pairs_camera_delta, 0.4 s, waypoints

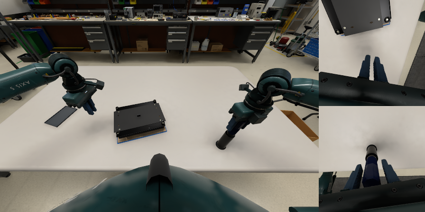R 309 83 453, 0 71 71, 98 -12 12, 48. L -298 20 500, 0 71 71, -17 70 -70, 10. Base. Head 0 45. Camera 1300, 0 -71 -71

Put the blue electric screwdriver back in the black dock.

R: position x=+1 y=-37 z=-37 rotation rx=+0.0 ry=+0.1 rz=+0.0 | L: position x=+0 y=+0 z=+0 | head pan=+0.1 tilt=+0.0
